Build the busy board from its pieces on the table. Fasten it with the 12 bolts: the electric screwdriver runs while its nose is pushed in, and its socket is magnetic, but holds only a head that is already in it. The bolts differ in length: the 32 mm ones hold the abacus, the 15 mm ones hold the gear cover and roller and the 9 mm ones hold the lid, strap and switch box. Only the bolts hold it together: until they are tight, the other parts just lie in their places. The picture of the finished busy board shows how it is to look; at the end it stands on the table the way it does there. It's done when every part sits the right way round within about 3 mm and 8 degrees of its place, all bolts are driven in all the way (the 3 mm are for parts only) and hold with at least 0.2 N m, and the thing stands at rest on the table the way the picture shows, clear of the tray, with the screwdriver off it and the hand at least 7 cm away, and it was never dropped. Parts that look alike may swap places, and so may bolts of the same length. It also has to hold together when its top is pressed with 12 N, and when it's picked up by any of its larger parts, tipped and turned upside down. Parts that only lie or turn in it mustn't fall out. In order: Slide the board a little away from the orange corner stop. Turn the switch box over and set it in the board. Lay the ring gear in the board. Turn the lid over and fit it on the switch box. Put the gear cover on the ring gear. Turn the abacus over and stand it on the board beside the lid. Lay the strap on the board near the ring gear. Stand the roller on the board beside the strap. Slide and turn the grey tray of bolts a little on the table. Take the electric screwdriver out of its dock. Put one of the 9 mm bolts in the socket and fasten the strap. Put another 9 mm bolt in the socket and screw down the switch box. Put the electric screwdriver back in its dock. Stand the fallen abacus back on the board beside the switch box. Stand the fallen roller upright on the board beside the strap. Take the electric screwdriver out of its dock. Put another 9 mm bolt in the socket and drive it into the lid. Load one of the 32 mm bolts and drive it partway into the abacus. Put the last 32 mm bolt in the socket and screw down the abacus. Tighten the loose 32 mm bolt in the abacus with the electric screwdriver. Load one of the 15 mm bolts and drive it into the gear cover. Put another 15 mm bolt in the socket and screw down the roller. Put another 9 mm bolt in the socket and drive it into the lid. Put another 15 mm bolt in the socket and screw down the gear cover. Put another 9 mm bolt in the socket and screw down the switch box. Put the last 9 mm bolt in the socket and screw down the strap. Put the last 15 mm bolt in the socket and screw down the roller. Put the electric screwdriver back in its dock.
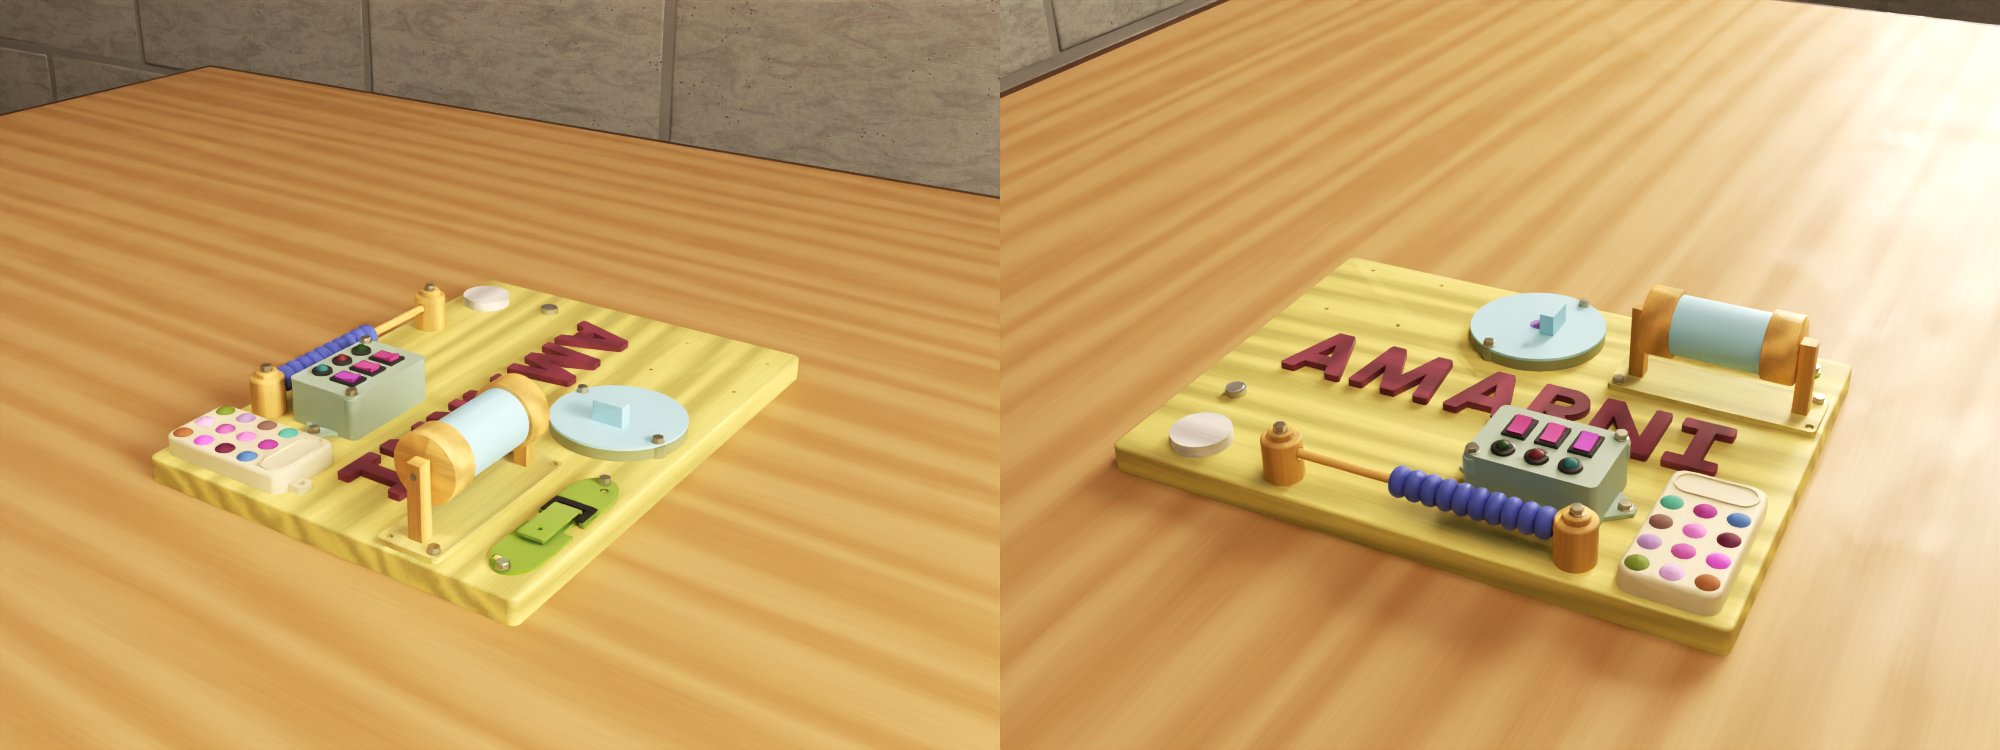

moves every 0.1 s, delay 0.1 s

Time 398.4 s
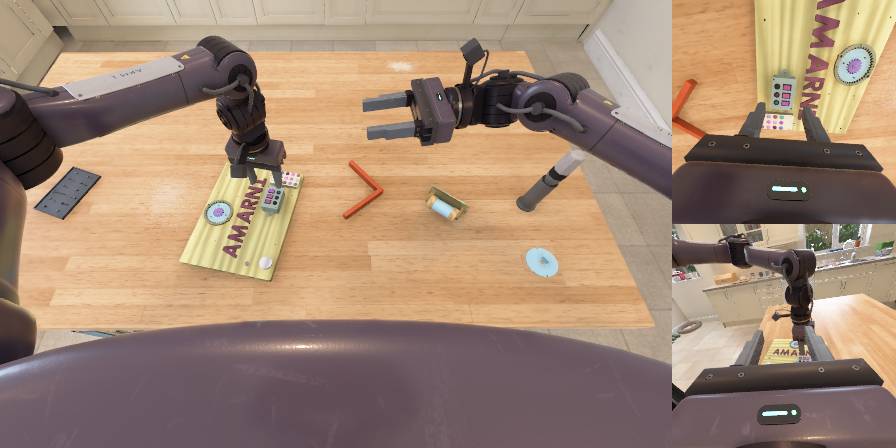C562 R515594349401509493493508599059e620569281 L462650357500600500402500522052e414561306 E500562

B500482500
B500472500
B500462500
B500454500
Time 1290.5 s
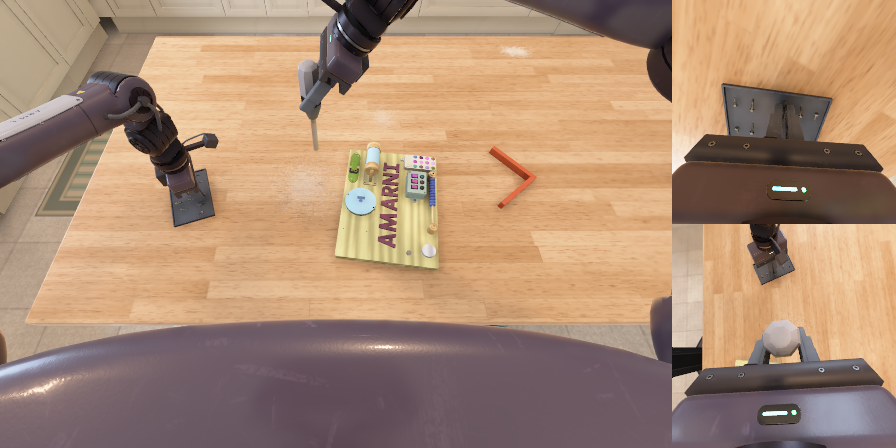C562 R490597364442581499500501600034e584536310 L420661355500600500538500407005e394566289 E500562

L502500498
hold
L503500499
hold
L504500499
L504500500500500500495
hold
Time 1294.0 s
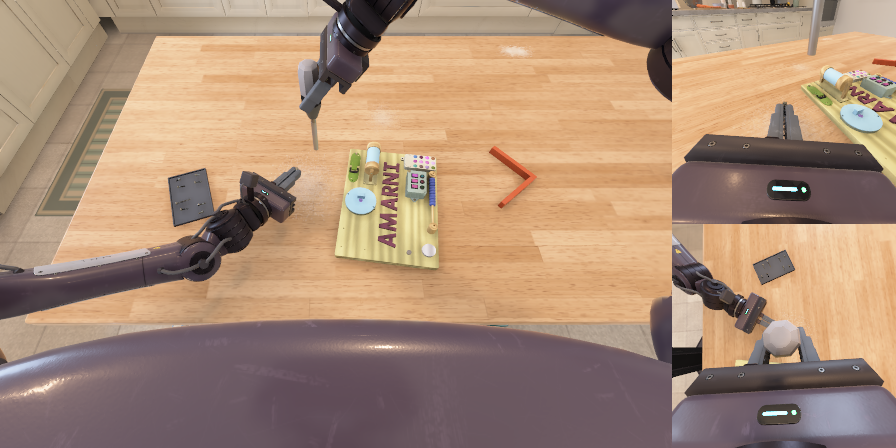C562 R490596364442581499500501600034e584536310 L483642362549520585585509448002e392591270 E500562

L518496499509499490500
L509498499
hold
L501500499501500500500
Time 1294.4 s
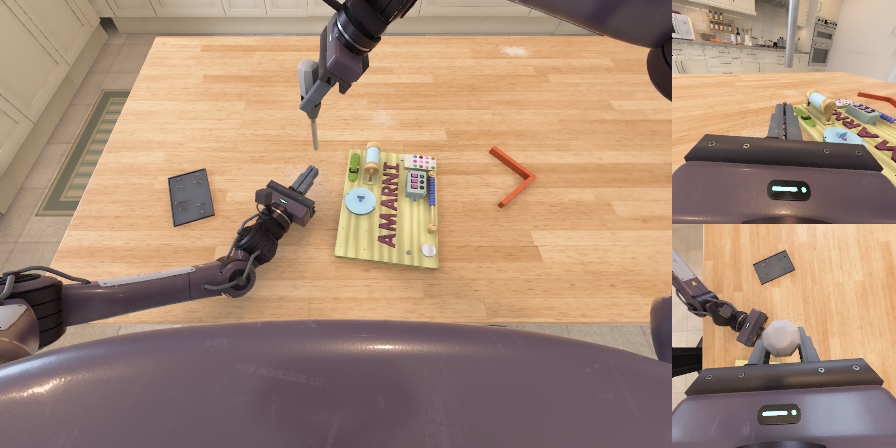C562 R490596364442581499500501600034e584536310 L491640362550500587587501450002e401601270 E500562

hold
L501499499500500500500
hold
L500499499
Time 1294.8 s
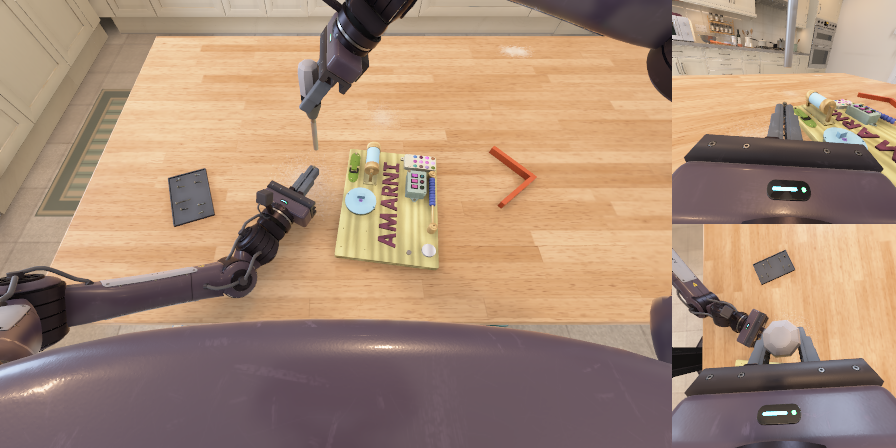C562 R490596364442581499500501600034e584536310 L491640362550500587587501450002e402601270 E500562

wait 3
L501499499500500500509
hold
L502499501
L503499503
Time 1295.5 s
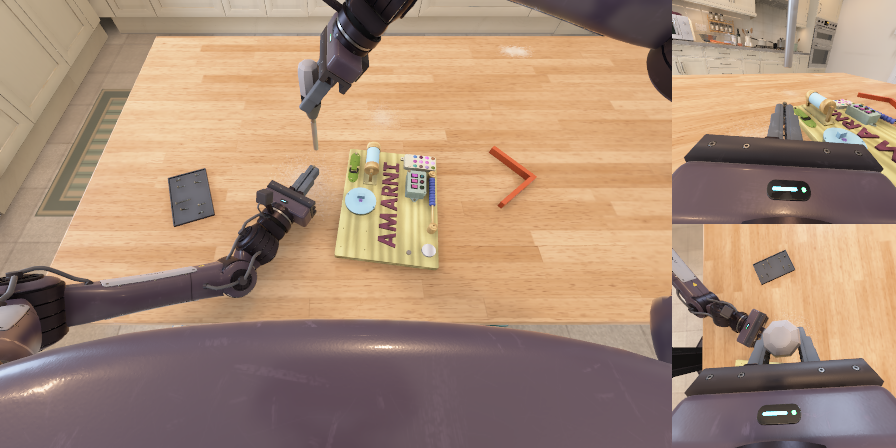C562 R490596364442581499500501600034e584536310 L491640362550500587587501450002e402601271 E500562

L503499504500500500509
L503499505
L503499505500500500509
L502499503
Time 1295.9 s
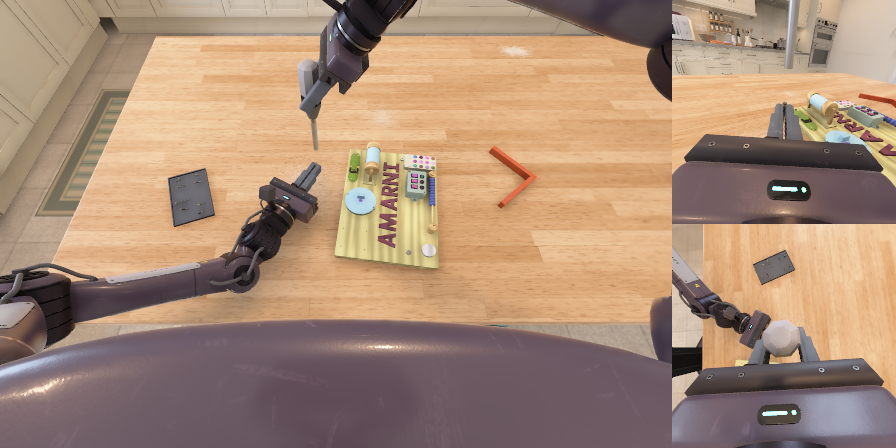C562 R490596364442581499500501600034e584536310 L493640364550500587587501450002e403602272 E500562

L502499501
hold
hold
L500499499
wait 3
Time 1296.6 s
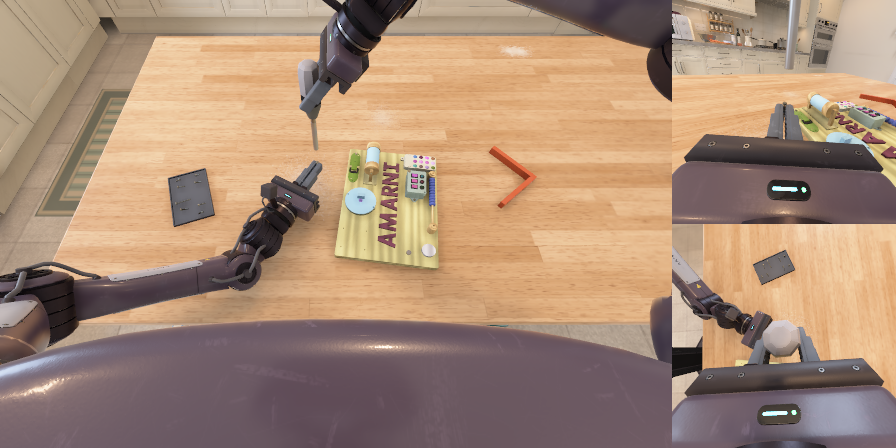C562 R490596364442581499500501600034e584536310 L493640365550500587587501450003e404602272 E500562

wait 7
R501499498
R501503498
R501507499
R501511499
R501513499
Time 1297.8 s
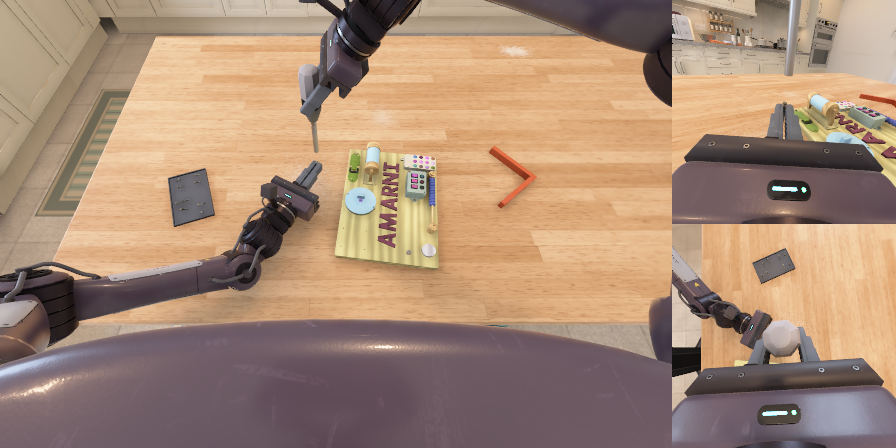C562 R490599364442581499500501600034e584537311 L493640365550500587587501450003e404602272 E500562

R501512498501500500500
R501508499
R501504499
R501501499
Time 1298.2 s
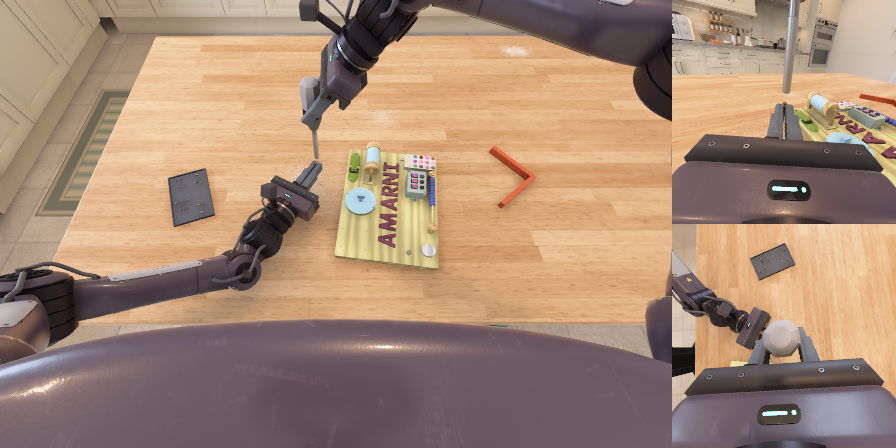C562 R490604364442581500500500600034e584540311 L493640365550500587587501450003e404602272 E500562

hold
R501499498
hold
hold
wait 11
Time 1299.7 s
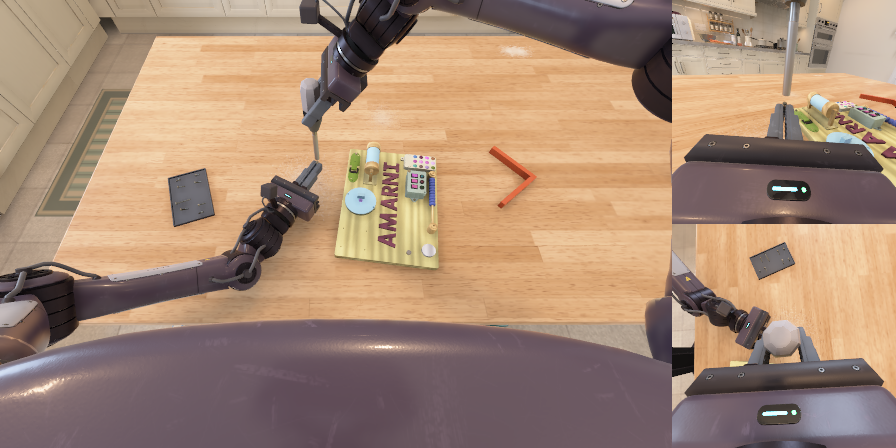C562 R490605364442581500500500600034e584540311 L493640365550500587587501450003e404602272 E500562

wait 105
R501500499e497498501
R500503499
R500504499
R500503498 L500499499
R501501499
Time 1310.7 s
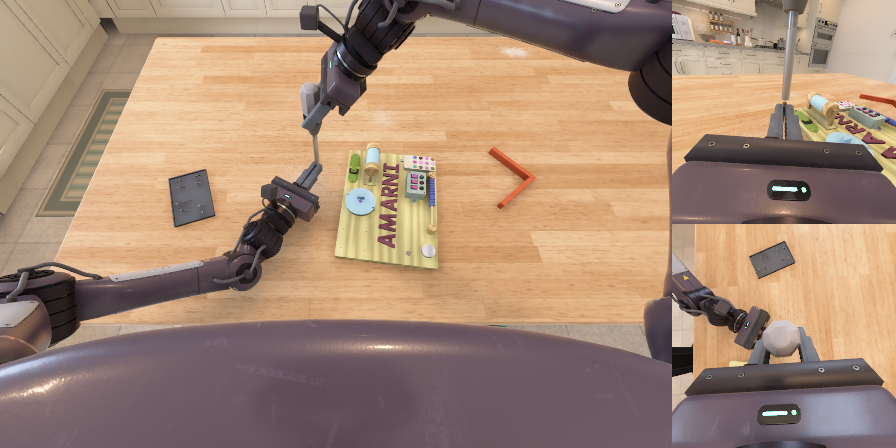C562 R490607364442581500500500600034e584541311 L493641365550500587587501450003e404602272 E500562

R501501499
R501503499
R500505499
R500507499 L501498499500500500509
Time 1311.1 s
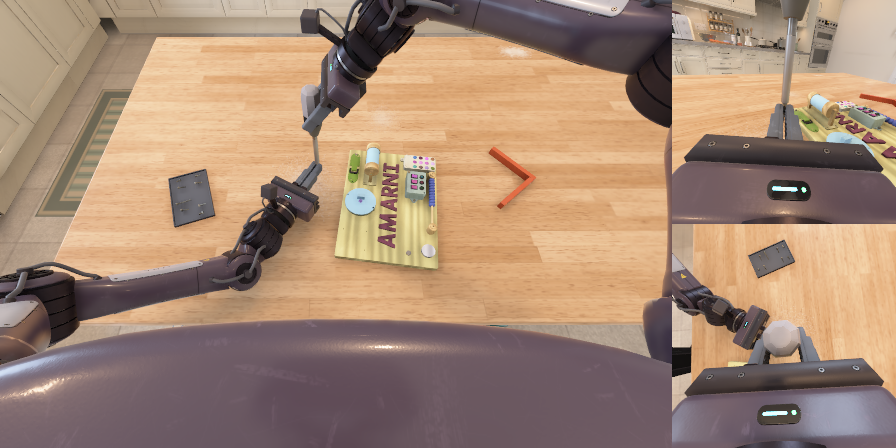C562 R490608364442581500500500600034e584542311 L493641365550500587587501450003e404602272 E500562

R501507498
R501506498
R501506498
R501503498
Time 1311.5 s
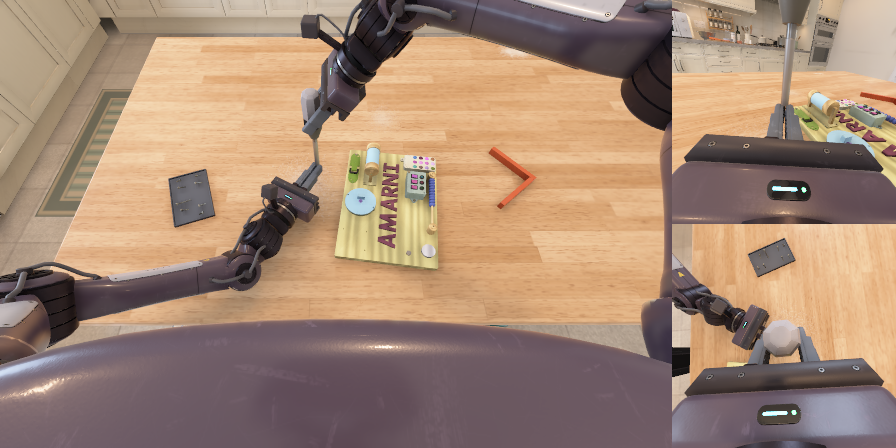C562 R490610364442581499500500600034e584543311 L493642365550502587587501450003e404602272 E500562

R501500498
R501498498 L500496499502500499500
R500497498 L500496499
R500498498
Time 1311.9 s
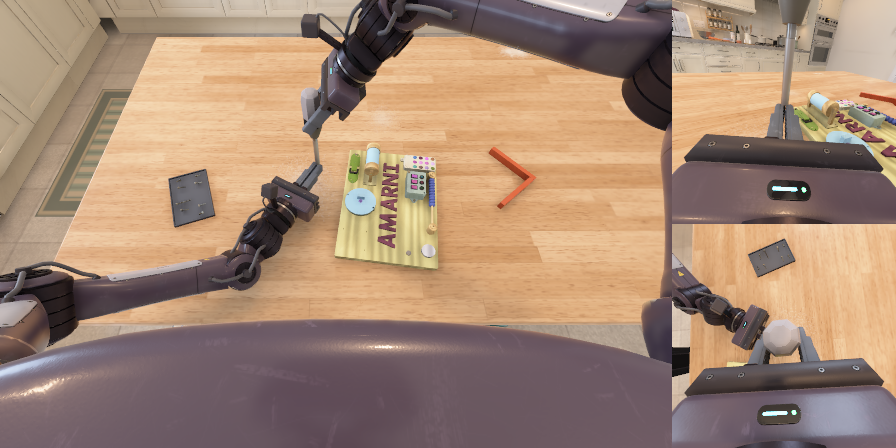C562 R490609364441581499499500600034e584542311 L493641365550501587587501450003e404602272 E500562

hold
R501500499
R501500499
hold
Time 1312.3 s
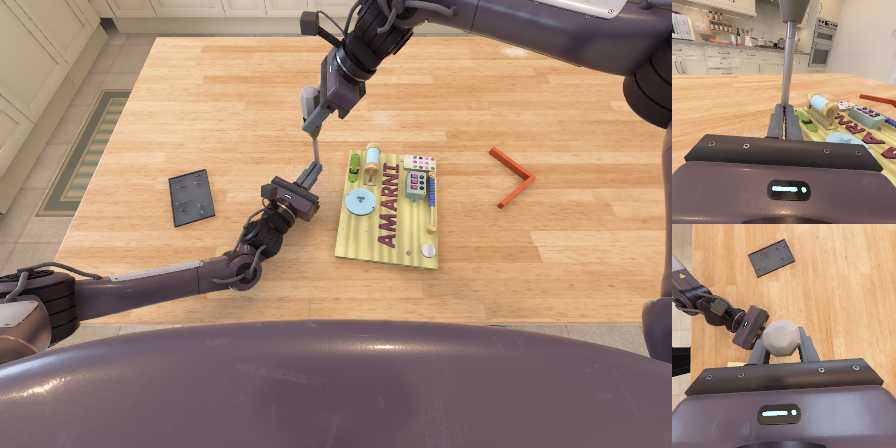C562 R490609364442581500500500600034e584542311 L493641365549500587587501451003e404602272 E500562

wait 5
L500499499500500500514
L500499499500500500513
hold
hold
hold
